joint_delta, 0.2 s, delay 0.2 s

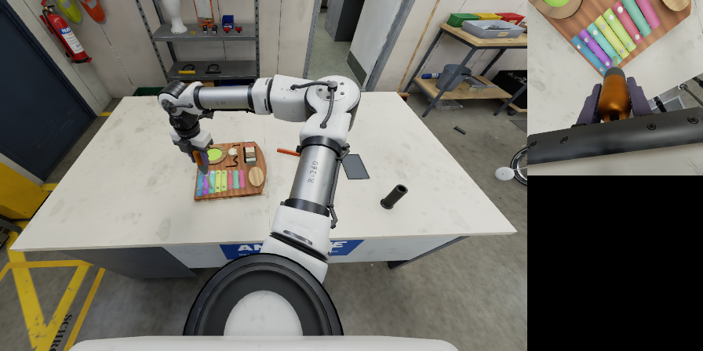R joints 27 106 -96 104 -76 81 95, 688 212 200, 0 -1 -100, -33 -94 1, 34. Torso joints 659. Base. Head 0 52. Camera 245 0 683, 62 0 -79, 0 -100 0

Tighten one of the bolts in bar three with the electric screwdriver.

R498497496498497498499466 B500500500 E500500
